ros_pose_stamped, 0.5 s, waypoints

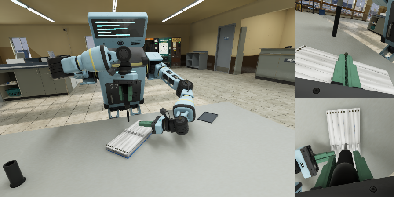R 487 -25 249, 8 -6 -99, -58 -81 0, 34. L 493 46 96, -57 -82 -11, -82 57 0, 2. Base. Camera 1173 -84 474, -92 23 -32, 25 97 -4
right_pose: {position: {x: 0.4868, y: -0.0252, z: 0.2486}, orientation: {x: 0.951, y: -0.306, z: 0.047, w: 0.016}}
right_gripper: {position: 0.0342}
left_pose: {position: {x: 0.4934, y: 0.0457, z: 0.0963}, orientation: {x: 0.343, y: -0.661, z: 0.310, w: 0.592}}
left_gripper: {position: 0.0019}
base: {forward: 0.0000, left: 0.0000, turn_left: 0.000}

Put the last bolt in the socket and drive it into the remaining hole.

right_pose: {position: {x: 0.4636, y: 0.0035, z: 0.2529}, orientation: {x: 0.951, y: -0.306, z: 0.045, w: 0.015}}
right_gripper: {position: 0.0002}
left_pose: {position: {x: 0.4730, y: 0.0092, z: 0.0945}, orientation: {x: 0.318, y: -0.662, z: 0.296, w: 0.611}}
left_gripper: {position: 0.0000}
